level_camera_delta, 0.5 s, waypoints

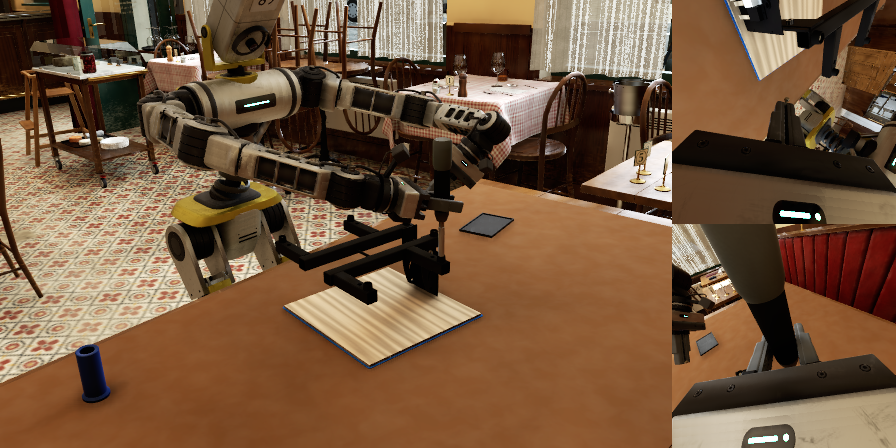R 196 418 1145, 93 26 26, 26 0 -96, 29. L 193 502 1435, -70 70 -10, -70 -71 -3, 2. Base. Camera 690, -2 37 93, 100 4 0

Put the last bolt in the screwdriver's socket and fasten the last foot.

R500501500500500500471 L465480461448544507498 B500500500
